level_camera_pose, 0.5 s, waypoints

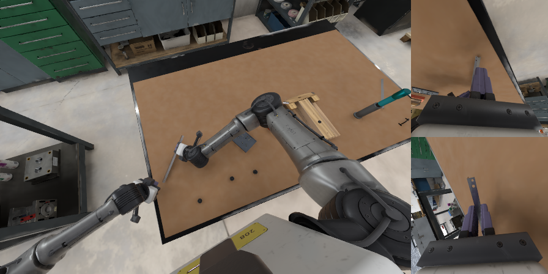R -134 683 207, -58 68 44, 72 69 -11, 10. L -230 653 18, 11 97 24, -92 0 39, 0. Base. Head -27 69. Camera 743, 0 93 36, 100 0 0
R466671302442568544572569489010 L443663254511597524408500539000 B500500500 E500500

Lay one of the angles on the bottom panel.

R467666302442568544572569489007 L443653258519595526419500559025
